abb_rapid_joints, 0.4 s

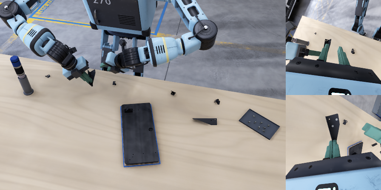R joints 90 31 -91 98 -86 61 35, 418 -31 82, -21 45 -87, -38 78 50, 0. L joints 88 43 -92 110 113 -49 59, 360 38 131, -30 -71 -64, -30 71 -64, 30. Torso joints 454. Base. Camera 1267 424 959, -67 -15 -72, -23 97 1
T_ROB_R: MoveAbsJ [89.6,30.9,-91.4,98.2,-85.6,61.0,35.1], vmax, fine, tool0;
T_ROB_R: g_MoveTo 0.0;
T_ROB_L: MoveAbsJ [88.1,42.8,-91.5,110.1,112.9,-49.0,59.1], vmax, fine, tool0;
T_ROB_L: g_MoveTo 29.9;
Set_torso [453.8];
Set_base [0.0,0.0,0.0];

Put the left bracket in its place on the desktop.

T_ROB_R: MoveAbsJ [83.2,34.9,-87.6,100.3,-76.9,54.9,50.0], vmax, fine, tool0;
T_ROB_L: MoveAbsJ [88.5,42.8,-91.9,110.1,113.2,-48.8,59.0], vmax, fine, tool0;
